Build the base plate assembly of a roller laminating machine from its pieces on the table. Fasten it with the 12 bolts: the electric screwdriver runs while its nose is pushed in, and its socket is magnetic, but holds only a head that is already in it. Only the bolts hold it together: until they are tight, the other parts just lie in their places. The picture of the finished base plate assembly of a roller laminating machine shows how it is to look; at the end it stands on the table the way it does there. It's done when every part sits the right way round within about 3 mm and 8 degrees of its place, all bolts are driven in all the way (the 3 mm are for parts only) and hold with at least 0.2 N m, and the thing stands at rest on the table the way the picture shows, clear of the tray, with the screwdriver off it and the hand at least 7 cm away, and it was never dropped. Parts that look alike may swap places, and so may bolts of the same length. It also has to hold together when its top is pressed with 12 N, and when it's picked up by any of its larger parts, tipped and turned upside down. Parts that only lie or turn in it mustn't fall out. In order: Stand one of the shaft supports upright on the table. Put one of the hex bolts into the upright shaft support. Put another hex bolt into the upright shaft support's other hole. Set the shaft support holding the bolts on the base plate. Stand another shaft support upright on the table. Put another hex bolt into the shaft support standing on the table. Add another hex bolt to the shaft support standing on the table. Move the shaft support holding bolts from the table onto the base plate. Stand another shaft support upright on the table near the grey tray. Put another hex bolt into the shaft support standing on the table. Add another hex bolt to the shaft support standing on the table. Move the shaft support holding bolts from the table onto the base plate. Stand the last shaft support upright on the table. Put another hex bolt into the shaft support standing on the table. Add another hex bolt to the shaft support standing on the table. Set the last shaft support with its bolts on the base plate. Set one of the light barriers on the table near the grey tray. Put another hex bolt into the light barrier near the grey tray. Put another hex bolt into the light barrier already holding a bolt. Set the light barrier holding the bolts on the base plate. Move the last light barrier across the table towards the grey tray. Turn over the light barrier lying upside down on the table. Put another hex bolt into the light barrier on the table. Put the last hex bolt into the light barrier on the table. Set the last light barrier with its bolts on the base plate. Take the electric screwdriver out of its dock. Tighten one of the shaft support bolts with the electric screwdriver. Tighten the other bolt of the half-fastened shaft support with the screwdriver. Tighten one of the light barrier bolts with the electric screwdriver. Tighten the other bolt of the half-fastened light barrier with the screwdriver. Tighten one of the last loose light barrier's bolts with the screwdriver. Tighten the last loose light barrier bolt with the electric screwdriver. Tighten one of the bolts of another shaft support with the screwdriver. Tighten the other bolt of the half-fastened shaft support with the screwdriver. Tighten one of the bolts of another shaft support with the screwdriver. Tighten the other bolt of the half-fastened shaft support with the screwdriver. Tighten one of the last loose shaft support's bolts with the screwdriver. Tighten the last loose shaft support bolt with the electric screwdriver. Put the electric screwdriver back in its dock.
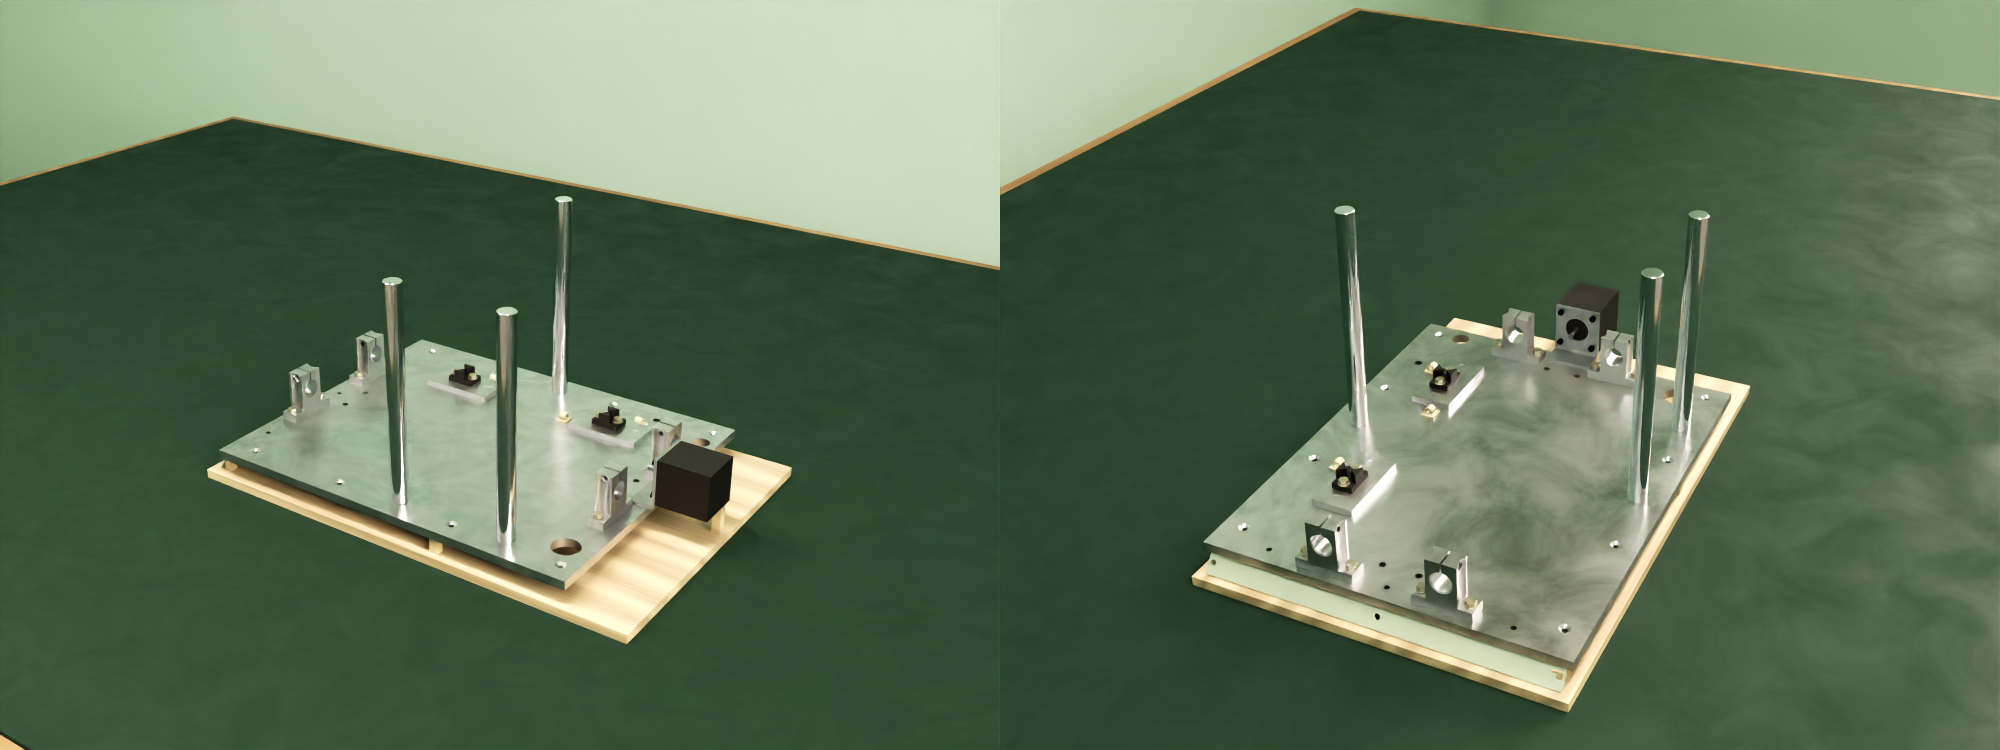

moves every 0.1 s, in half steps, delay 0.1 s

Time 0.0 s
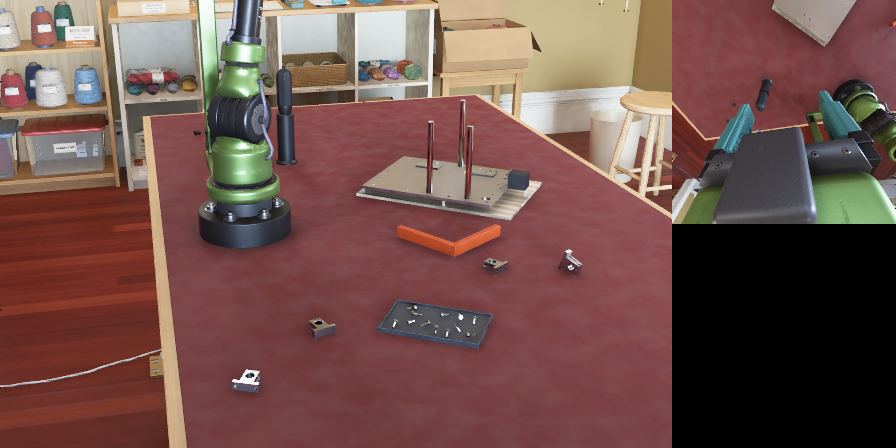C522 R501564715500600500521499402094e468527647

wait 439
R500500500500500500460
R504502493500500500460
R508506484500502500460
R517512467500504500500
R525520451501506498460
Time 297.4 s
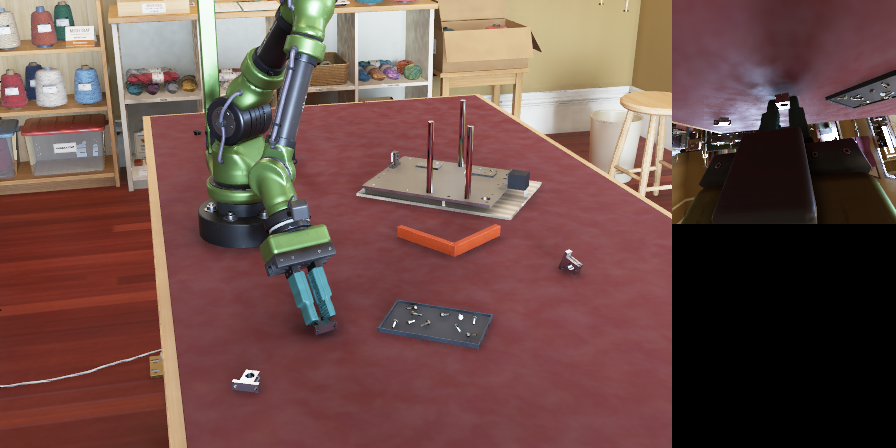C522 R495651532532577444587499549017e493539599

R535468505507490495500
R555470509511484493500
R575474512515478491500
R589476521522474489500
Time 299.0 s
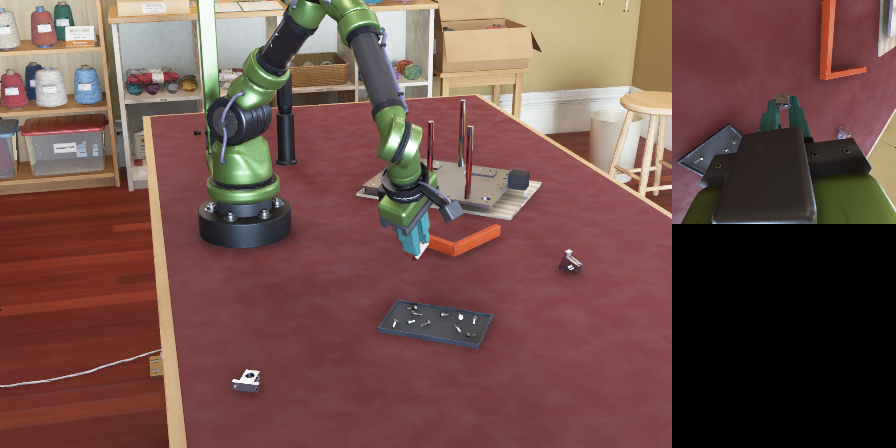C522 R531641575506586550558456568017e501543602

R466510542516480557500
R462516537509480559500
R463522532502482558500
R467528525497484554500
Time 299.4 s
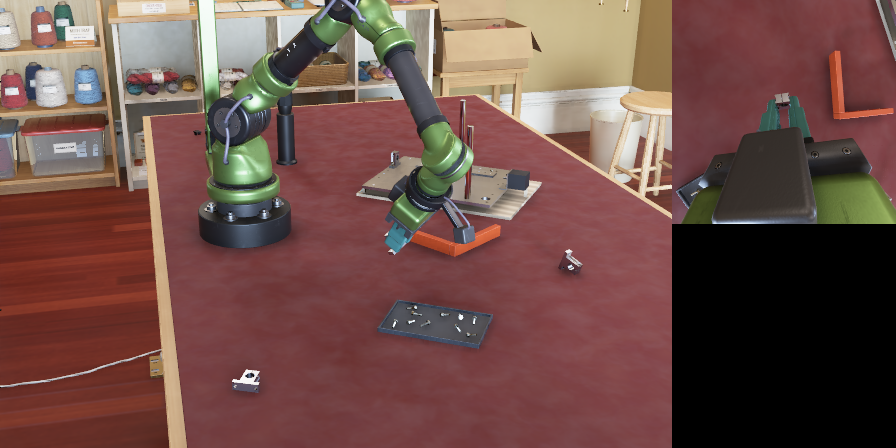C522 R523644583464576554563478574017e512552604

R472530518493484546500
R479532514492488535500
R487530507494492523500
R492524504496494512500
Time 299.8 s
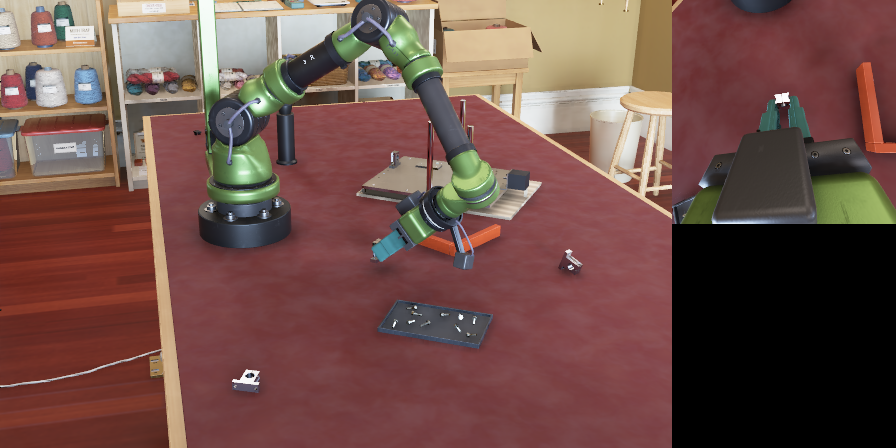C522 R519650586440565546560499580017e521561607

R497516500
R500510500500500500500
hold
hold
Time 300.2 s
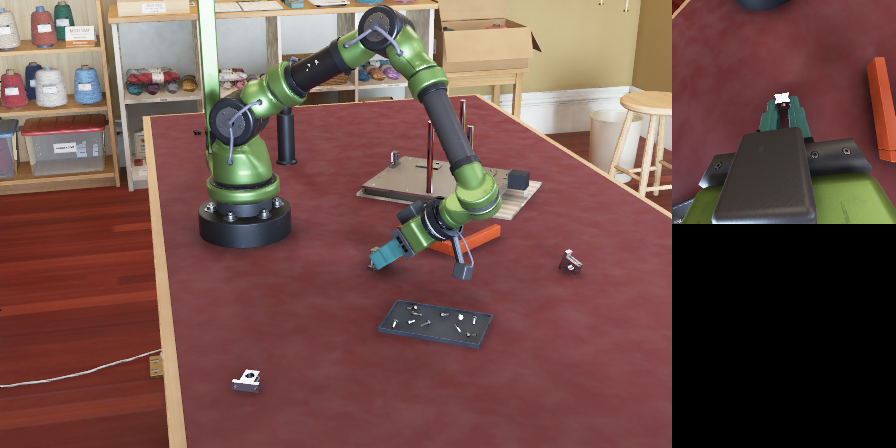C522 R518652586438564545559500581017e522563607

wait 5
R500502500500500500515
R500502500500500500514
hold
hold
hold
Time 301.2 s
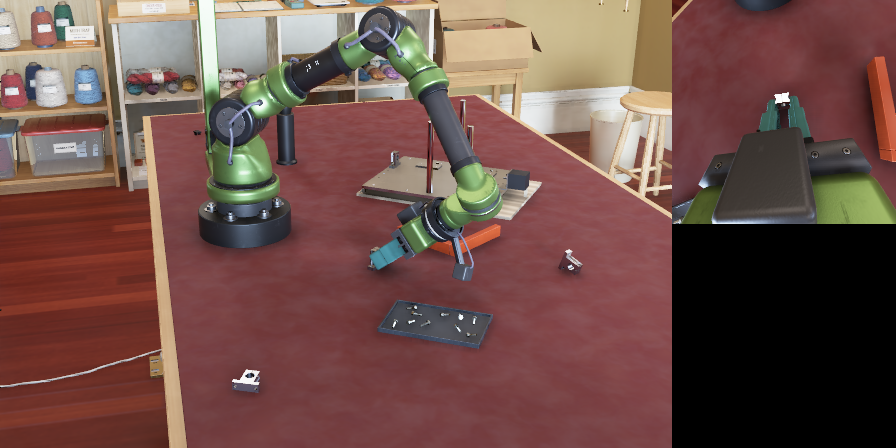C522 R518653586437564545559501581030e522563607

hold
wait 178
R502498501
R503494500
R505488497
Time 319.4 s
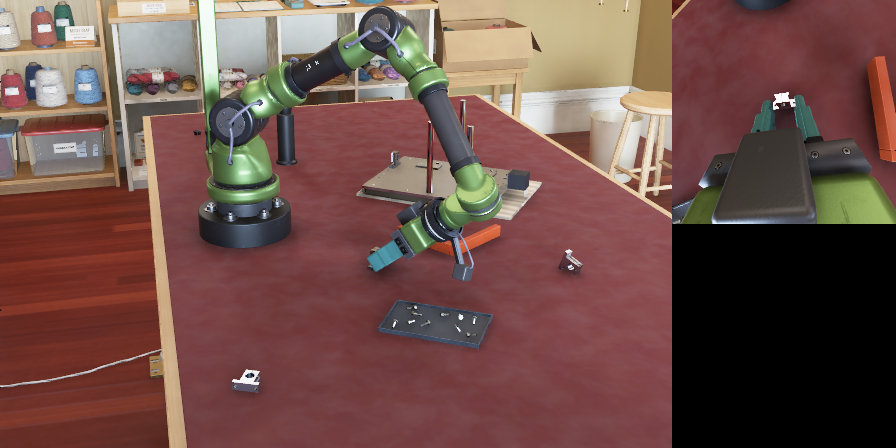C522 R518652586438564545559500581031e522563607

R508482494
R509474486500496497480
R510468475499490494500
R512466460499482492500
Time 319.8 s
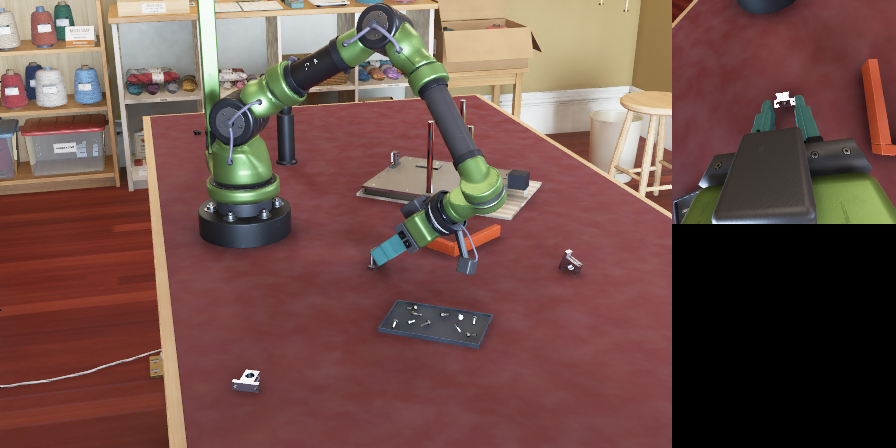C522 R520648584438565543557500582031e520560607

R511468445500470487500
R513472430500458482500
R514480416499448476500
R515488409497444475500
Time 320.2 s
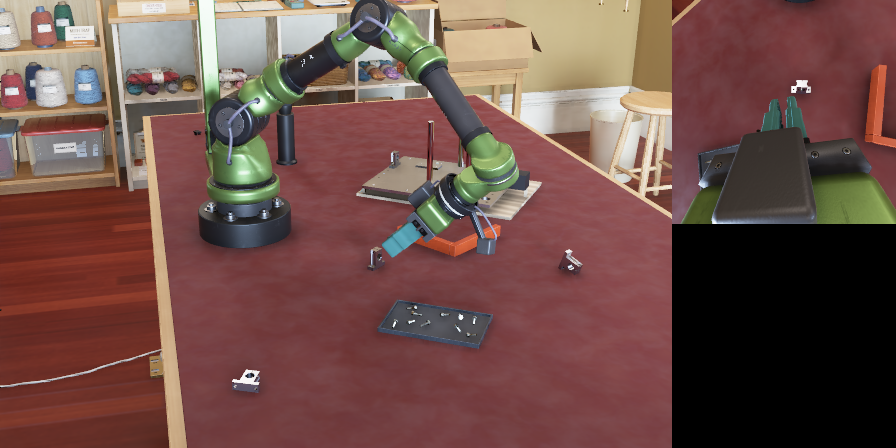C522 R523641569437574524529494595011e518557606

R516496407496444473500
R517506406497442472500
R518512409499442473500
R517518413497444475500e475486474
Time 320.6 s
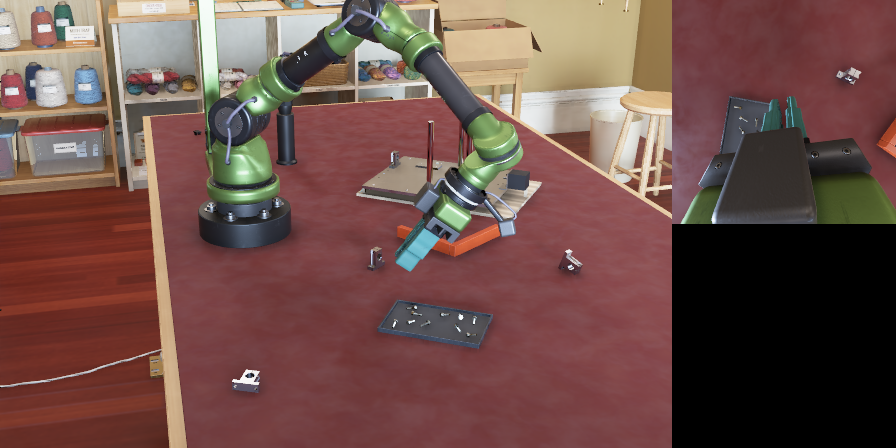C522 R527642549448585499486493599011e514555603

R516526423497450475500
R513528436499458479500
R512526453498468483500
R510522469498480490500
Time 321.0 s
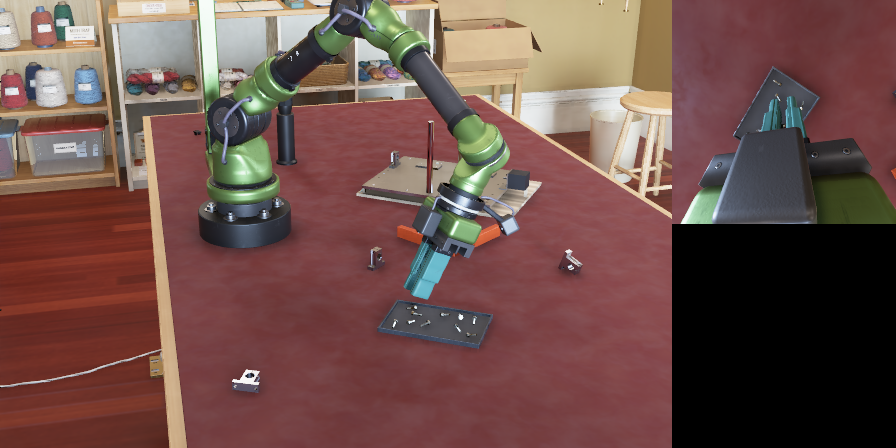C522 R530646536463592485458498591011e510554597

R504514485498490496500
R501506496
R500502500
hold
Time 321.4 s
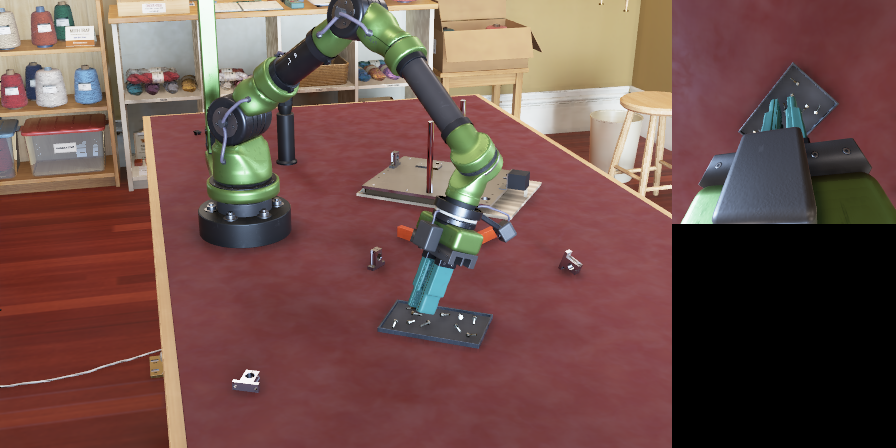C522 R531649533467592482452500588011e510554596

hold
R500500500
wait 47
R500500500497500503500
R501502498494500511500
R503504500489502522500
R503504500483502533500
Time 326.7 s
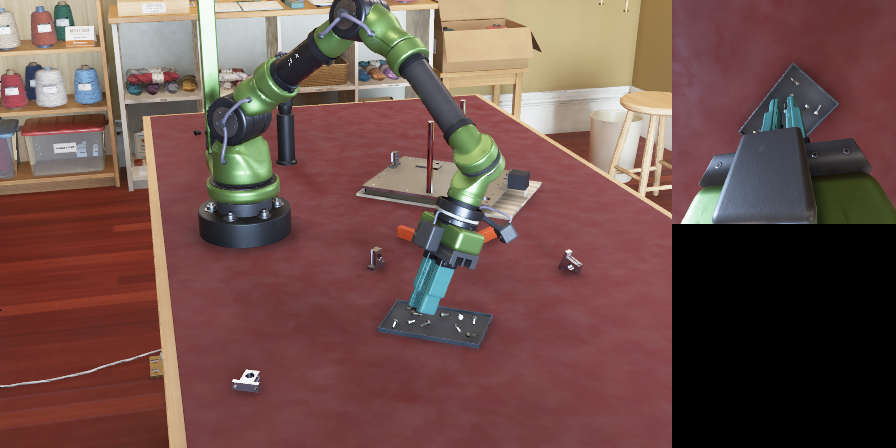C522 R531649533462590479452500588011e514557598

R503506500478502539500
R503506500477502541500
R503506503480502538500
R502508501485502531500
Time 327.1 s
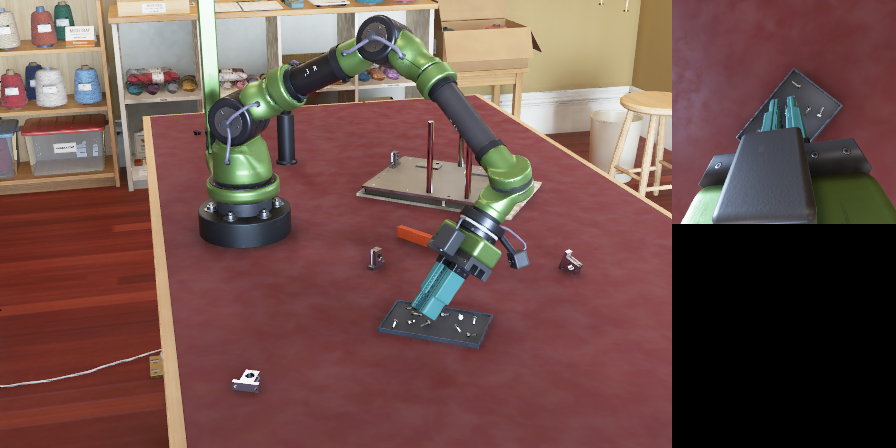C522 R532650533436569466454500589011e525571603

R500510500489502520500
R500512500
R500510500499500502500
R500506500
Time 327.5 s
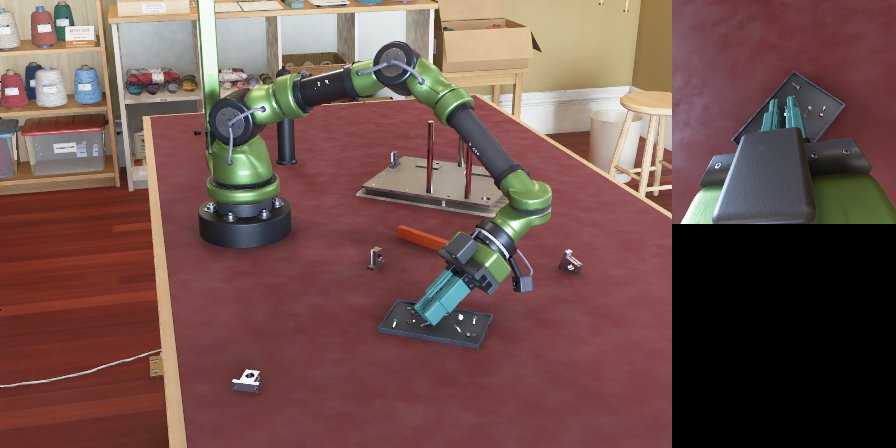C522 R532652533430561464454501589011e528577604

R500504500
hold
R500502500500500500497
hold
R499502502500500500507
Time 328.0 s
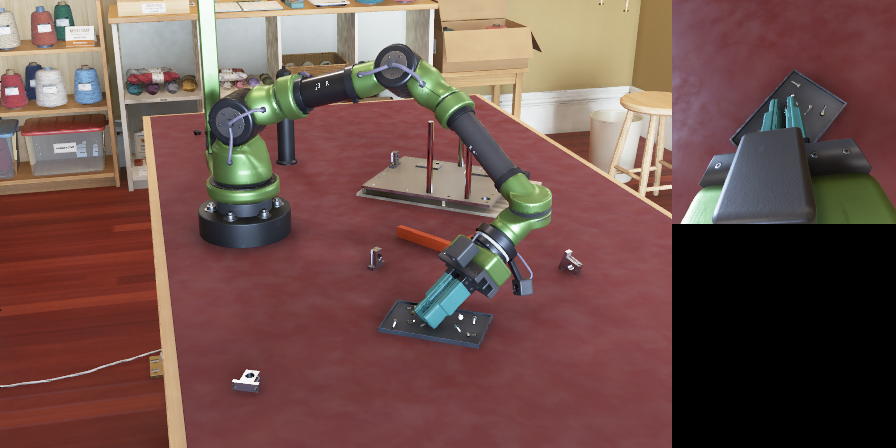C522 R532653533430561464454501589011e528578604

hold
R500502500501500498497
hold
hold
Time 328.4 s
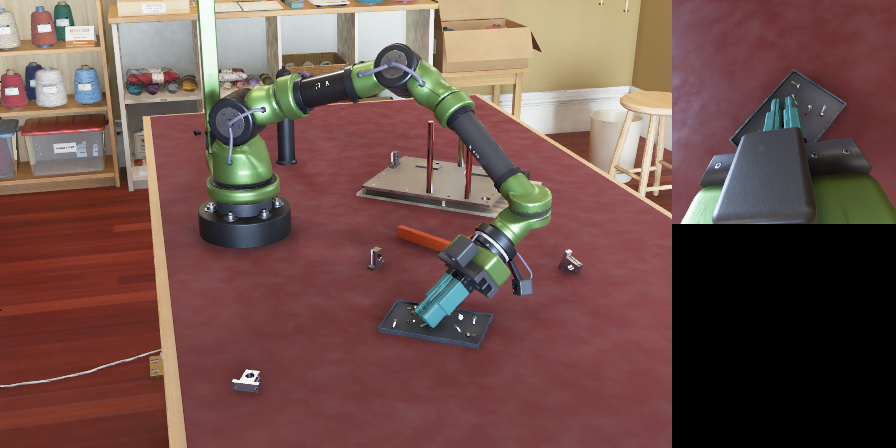C522 R532653533430562464454500589006e528577604

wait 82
R500500500
R500496500
R500488500
R499480502
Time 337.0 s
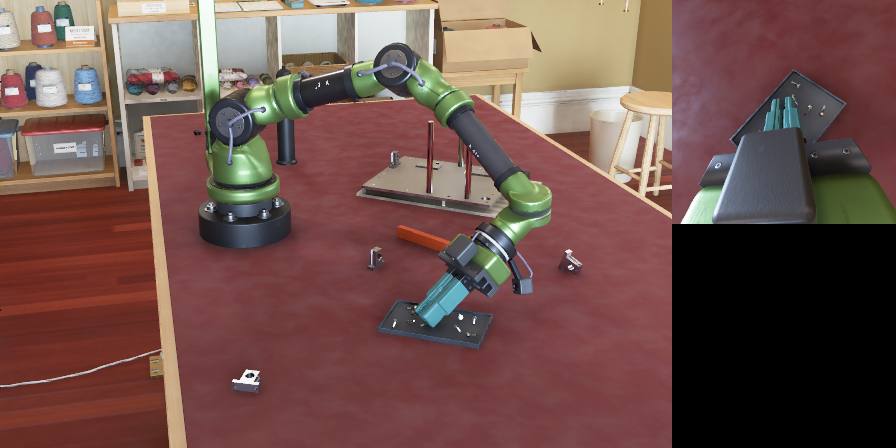C522 R532651533430562464454500589006e528577604

R498470506504498495500
R494462513509496489500
R489454527518492481500
R483452543526490472500
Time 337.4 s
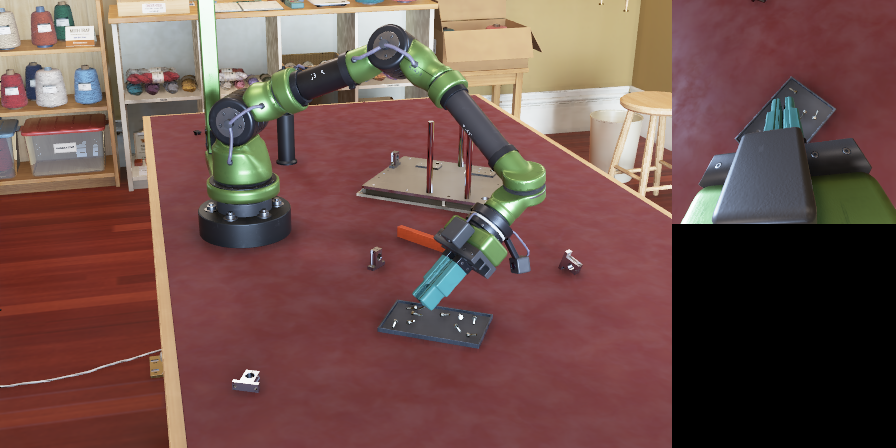C522 R530643537439572468450497587006e523565606

R479456555532488464500
R475464562536486459500e397388506
R471474567538484456500
R472482570539484455500
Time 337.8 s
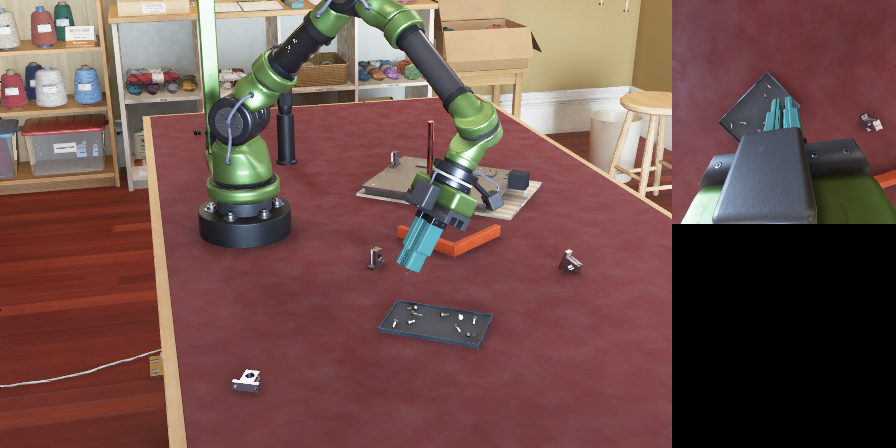C522 R524636551467593484439492579006e503542608

R472492570539484455500
R472502570539486455500
R473512568539486455500
R475520565537486458500
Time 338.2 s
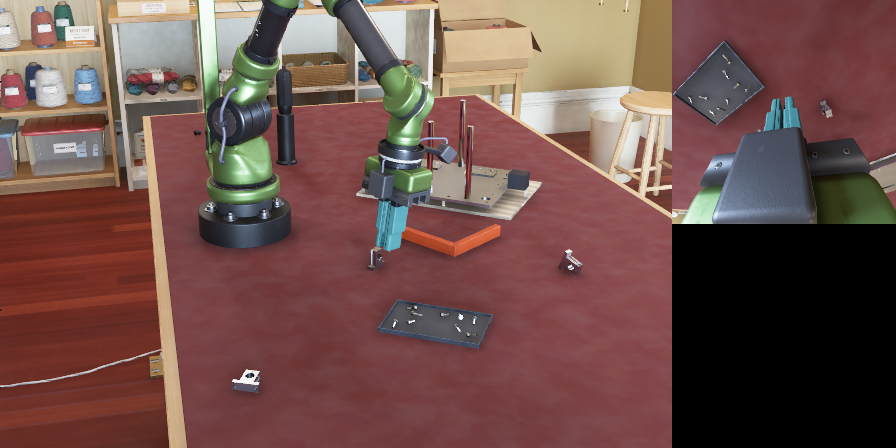C522 R519637564496600507429492570006e484532609

R478528559534486461500e475494490
R477534554532486464500e495504483
R481538546527488467500e507510475
R482540537521492474500
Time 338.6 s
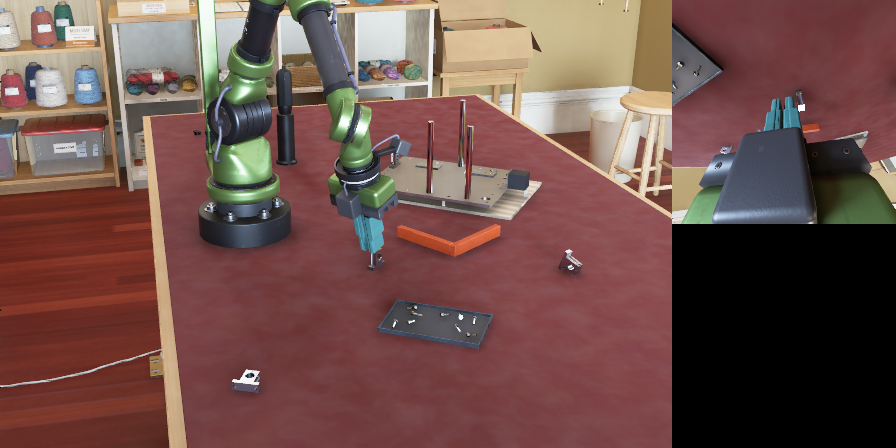C522 R514643576520593530421497562006e481532605

R489536527515494481500e518518468
R493530518509496489500
R497522510505496494500
R497512503e516510493
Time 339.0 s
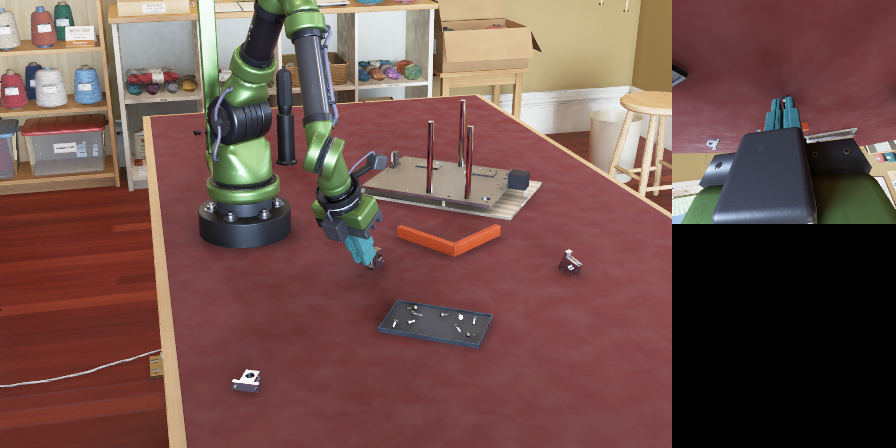C522 R512650580529588539419500559006e484535599

R500506500
hold
hold
hold
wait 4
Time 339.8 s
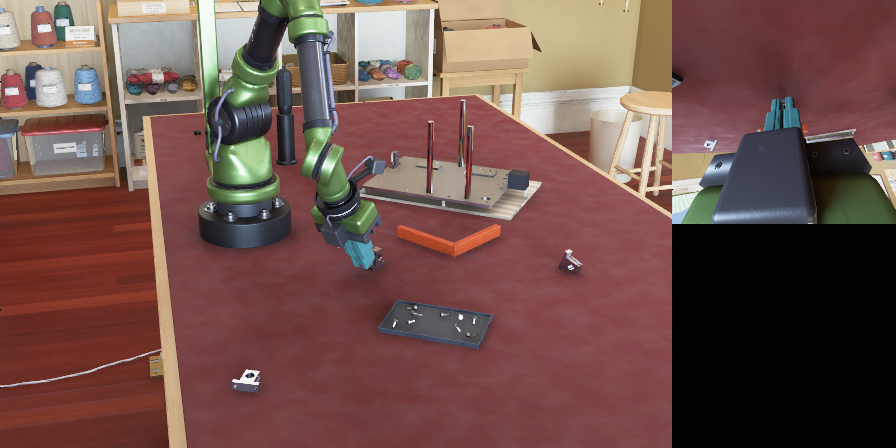C522 R512651580528588539419500559006e485536599

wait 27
R502500501
R503502505
R505504507502502501500e514502509
R506504508
R506506508
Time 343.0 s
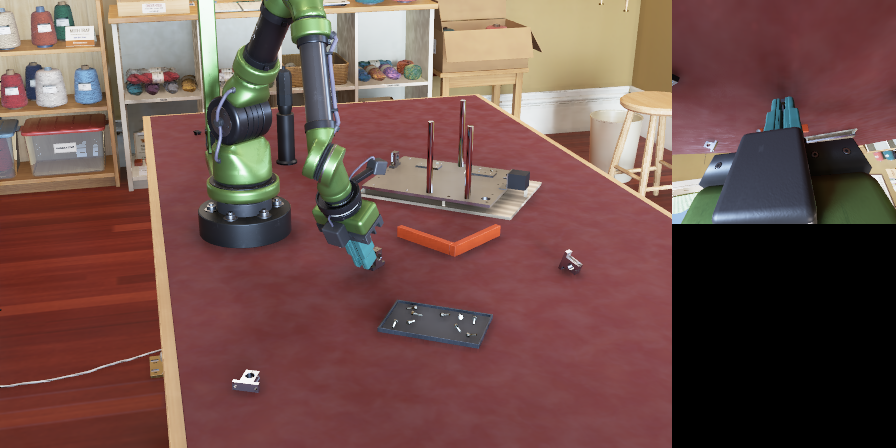C522 R513652582528588539420499559006e487536600

R505506507
R503506505
R502506501
hold
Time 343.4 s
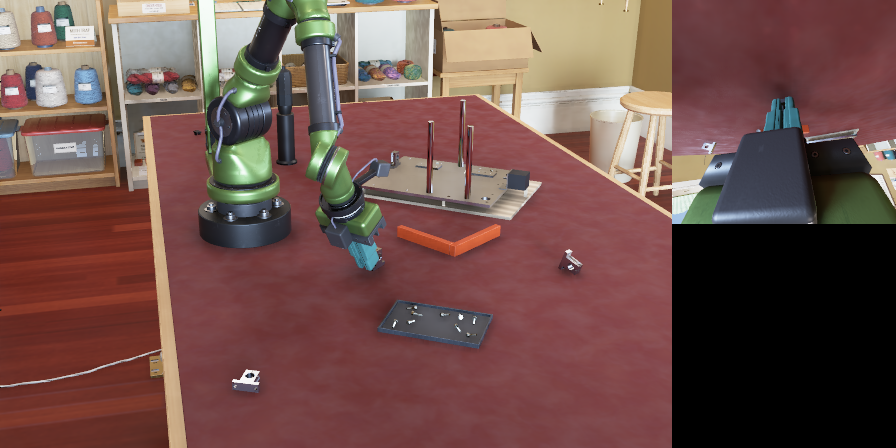C522 R514653582528588539420499559006e488537600

R498504499
R500502500
R503502500
hold
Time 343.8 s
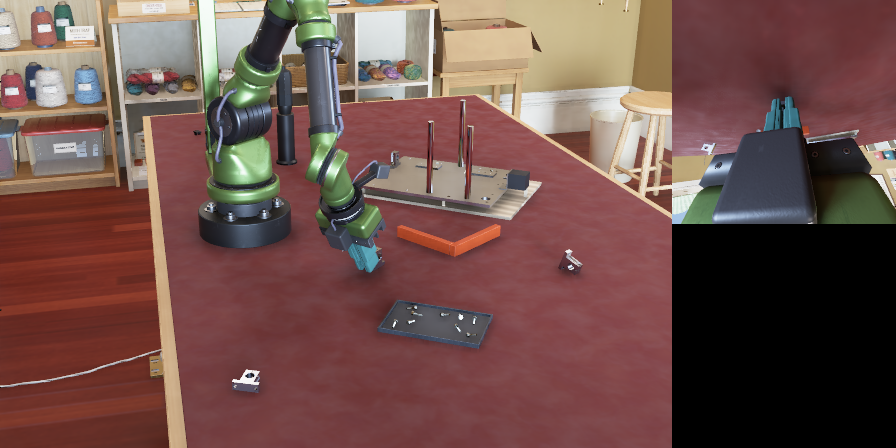C522 R514653582528588539420499559006e489537600

R500502503
hold
R497502503
R497502500
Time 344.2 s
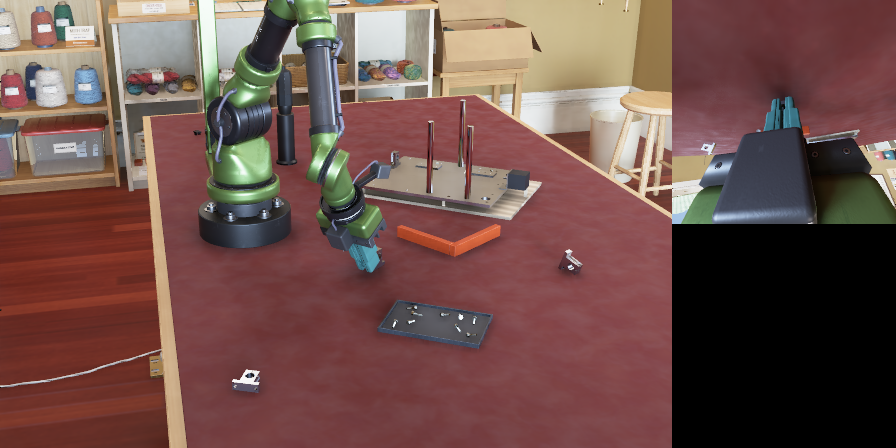C522 R514653583528587539420499559006e489537600

hold
R498502499
R501502498
hold
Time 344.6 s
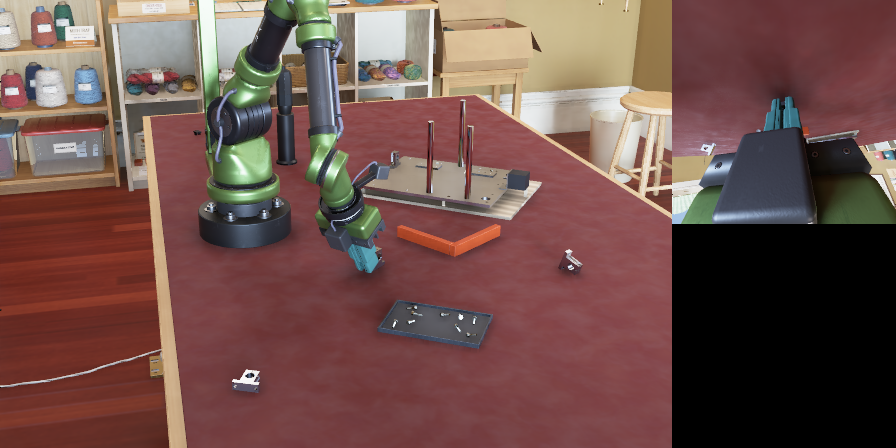C522 R514654582528588539420499559006e489537599

hold
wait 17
R499502502
R499504502
R500504500500502500506
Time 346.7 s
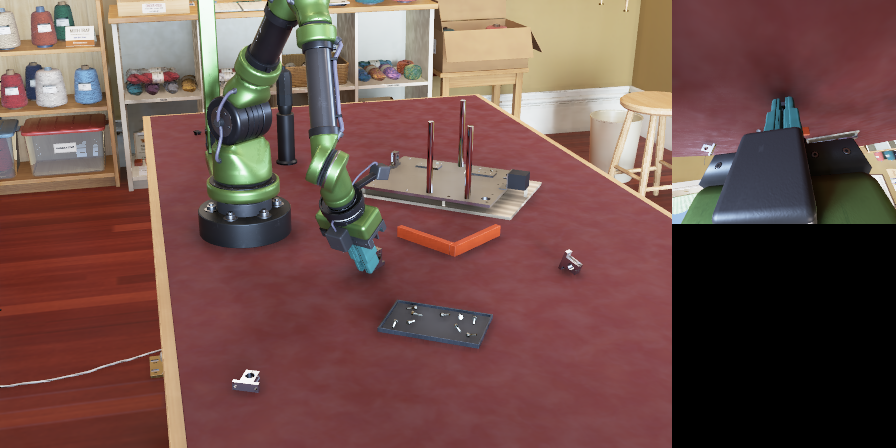C522 R514654583528588539420499559006e489537599

hold
hold
R502500501
hold
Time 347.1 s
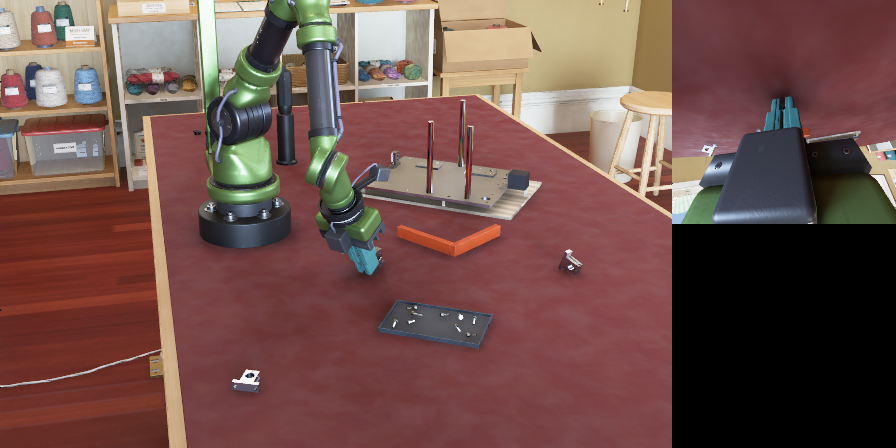C522 R514654583529588539420499560011e489537599

hold
R500500500
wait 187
R500498500
R498492499
R498484496
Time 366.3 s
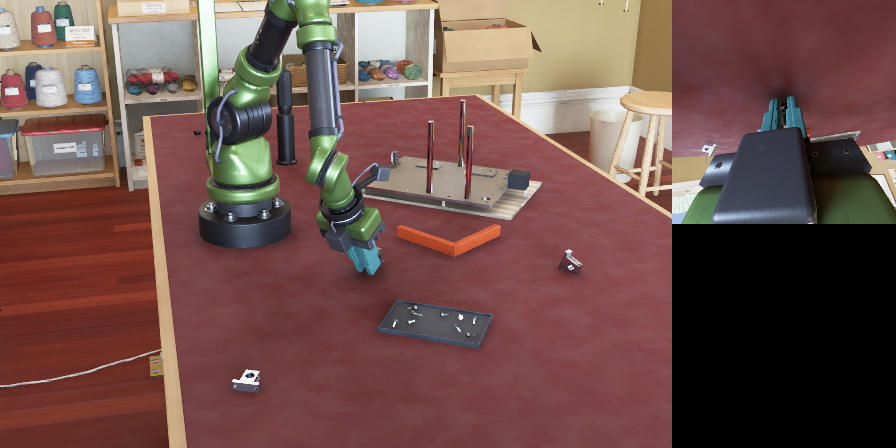C522 R514653583529587539420499560012e489537600

R497476495497500500503
R497464495494498501500
R497452495492496501500
R501440493482496500500
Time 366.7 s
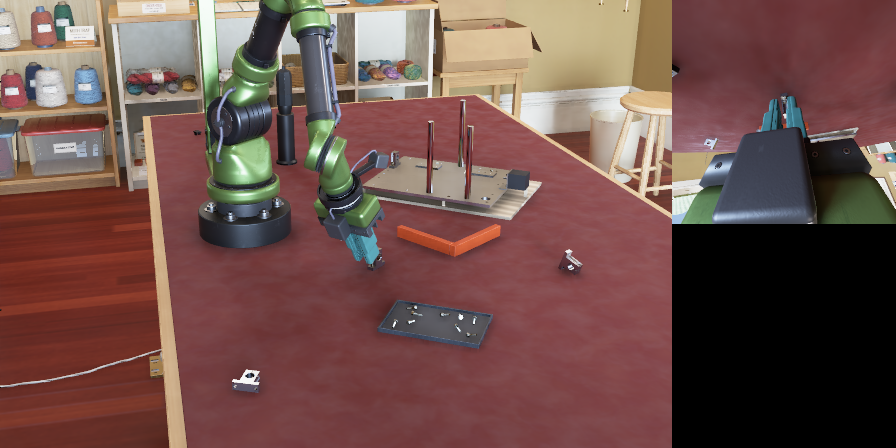C522 R513646581528589536419501559013e484533605

R502432494470494502503
R505428494461492504496
R509430489454490506500
R513438484449490505500
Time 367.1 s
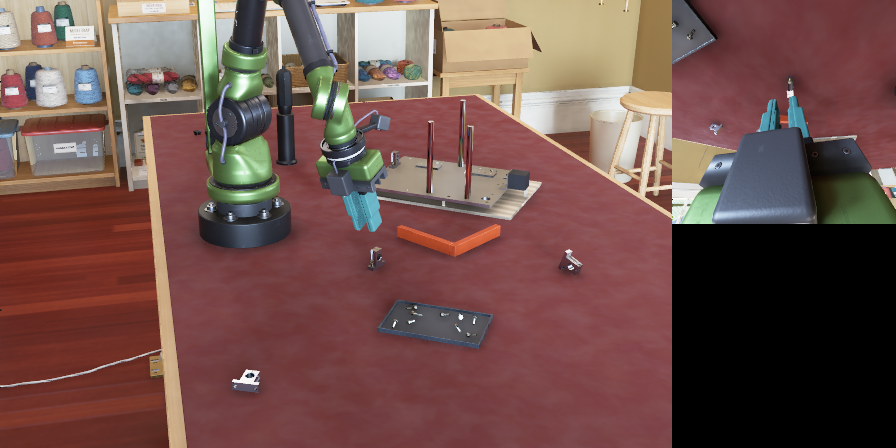C522 R514631580524596511416515552016e467525622

R518444481448492507505
R523454475448494510500
R528462469450494511500
R533472460451496512500
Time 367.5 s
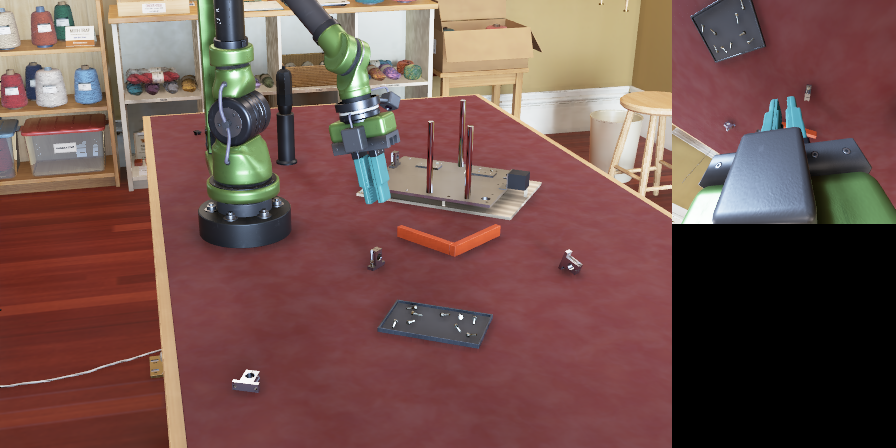C522 R519621574519595476412527538011e456525628

R538480451452498515500
R545494441458498517500
R552508436464500519500
R553522432472500521500
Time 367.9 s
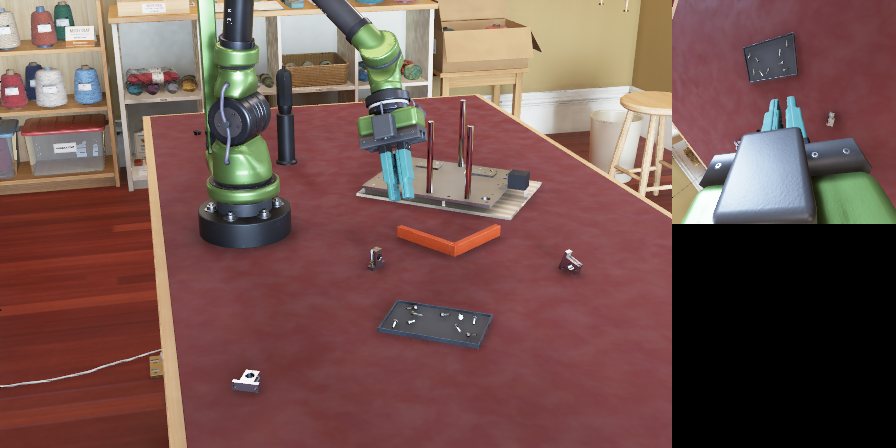C522 R529619563509585448408527528011e469525624

R553534429479500522500
R548546428488502521500
R548554431494502521500
R545560436498502519500
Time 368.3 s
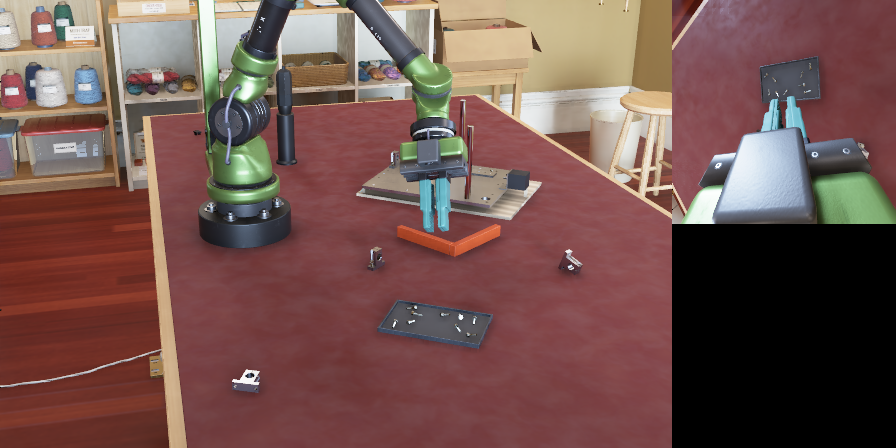C522 R540628548496579439405515526011e492533615

R539564439502502517500
R536564447504500514500
R528562456506500512500
R521552468504500511500
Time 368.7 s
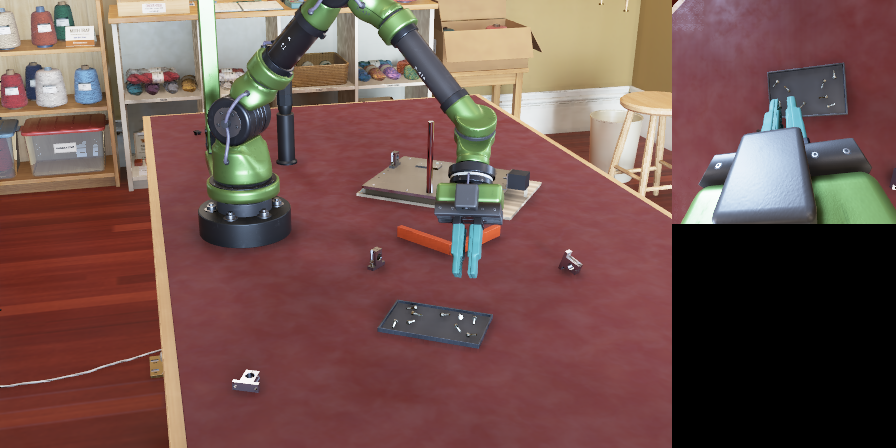C522 R548642537486580441404503527011e507546606

R514542480502500507500
R508526491
R501512496
R501504498
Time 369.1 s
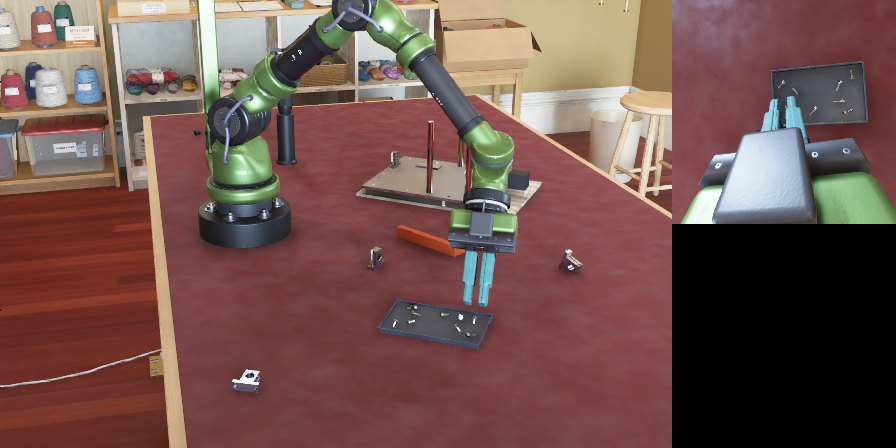C522 R550648534484580442404500527011e512552603

hold
hold
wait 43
R500500500499500502500
R499504502493500502500
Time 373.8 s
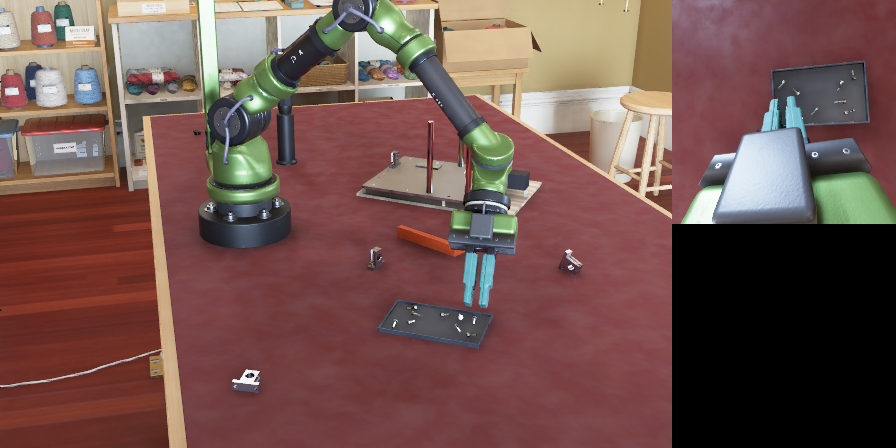C522 R550648534484580442404500527011e512552603

R499508502483498505500e517510517
R499512502474498507500
R499514502470496509500
R500512500474496507500
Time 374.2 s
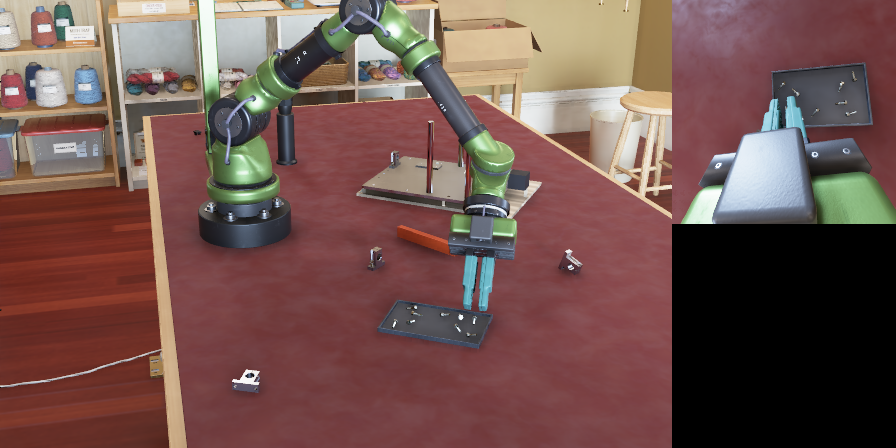C522 R550650535482570431403500526011e518556609

R500510500483498505500
R499510502
R500508500497500500500
R500508500
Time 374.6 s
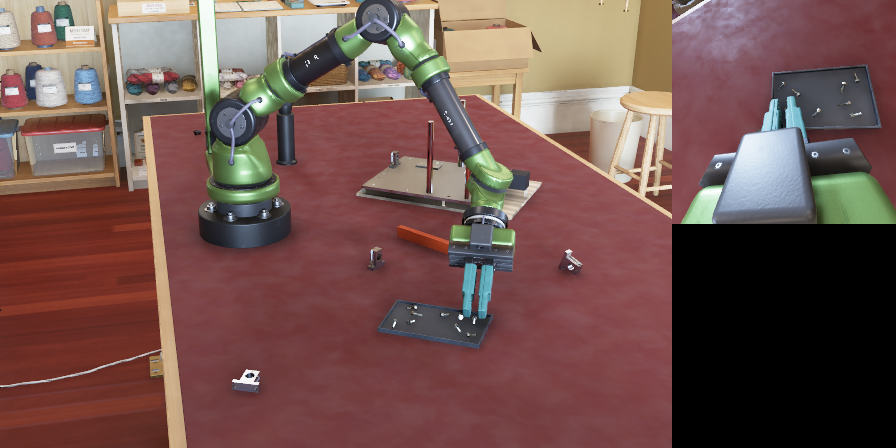C522 R550652535481562424403500524011e521559612

R500506500
hold
hold
R500502500500500500497
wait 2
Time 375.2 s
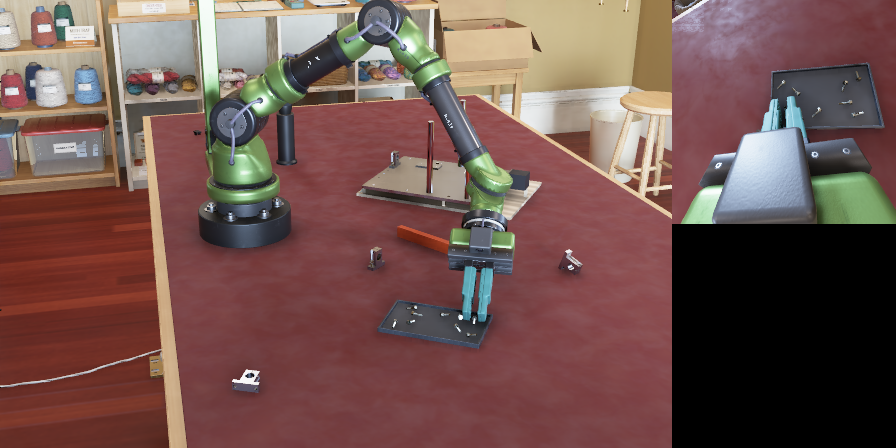C522 R550653535481561423403500524011e522560612

R500502500502500501507
R500502500500500500497
hold
hold
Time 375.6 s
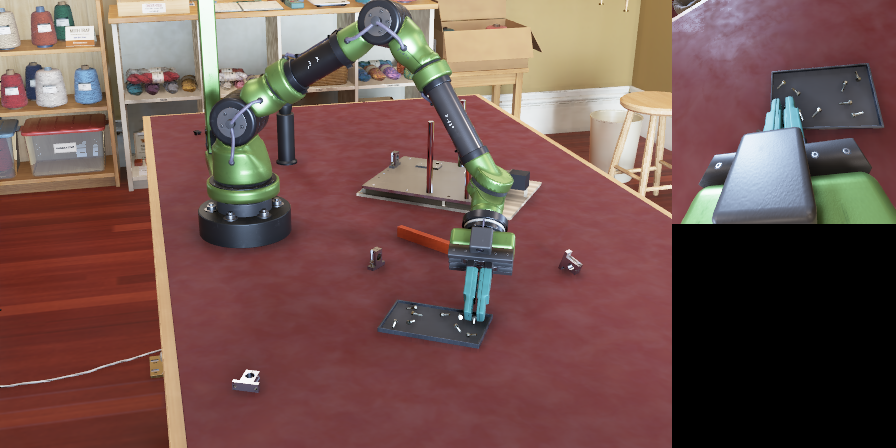C522 R550653535481561423403500525007e522560613

R500502500503500500507
R500502500503500500507
R500502500500500500500
hold
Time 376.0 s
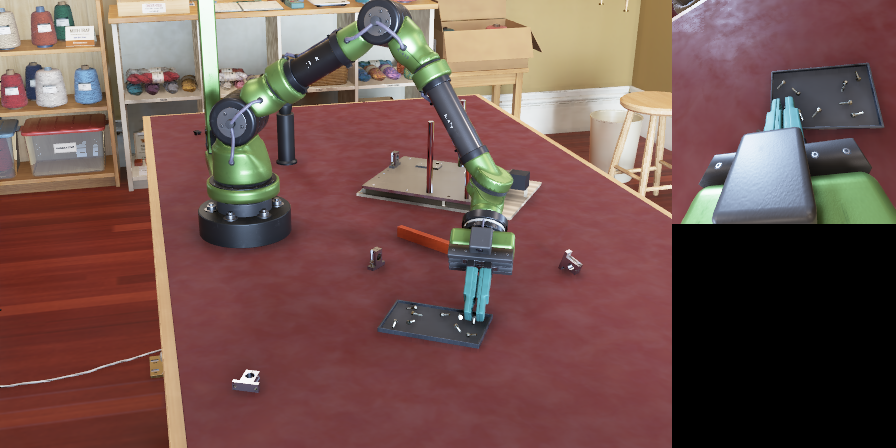C522 R550653535481562424403500525006e522560612

hold
hold
hold
hold
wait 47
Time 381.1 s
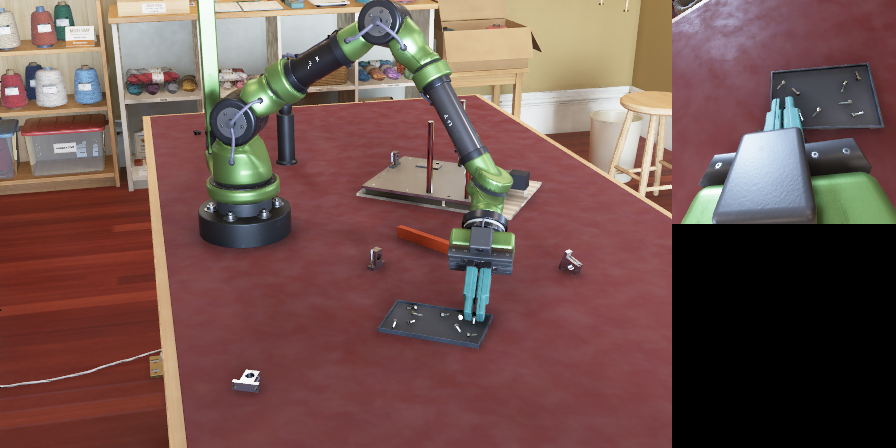C522 R550653535481561424403500525006e522560612

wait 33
R500498500
R500494500
R500486503
R499478504503498503500
R498466512507492511500
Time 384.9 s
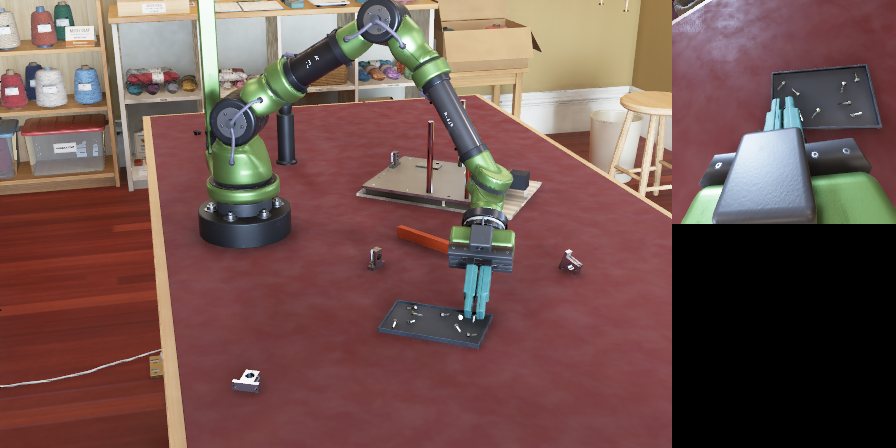C522 R550650535481562424403499524006e520558613

R497458523510484516500
R494456536515476525500
R490456544520470532500
R488460550524466537500
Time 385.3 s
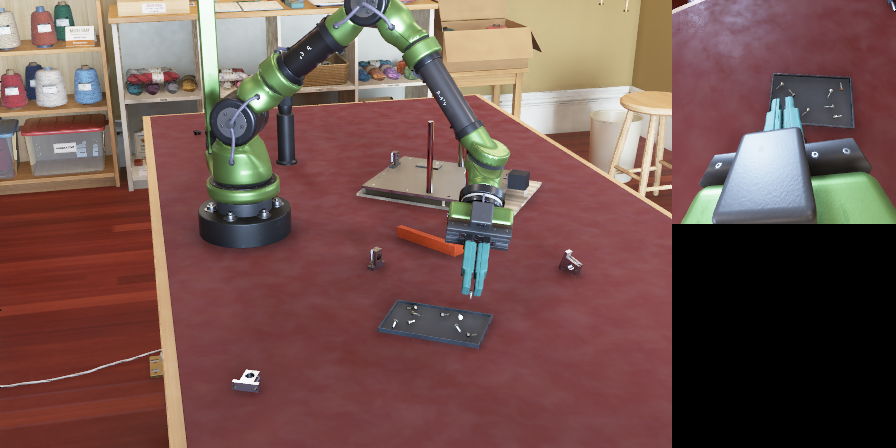C522 R549641542482567428402480506006e513548615

R487468554524460540500
R487476554524458540500
R487480554525458539500
R485484553525456539500
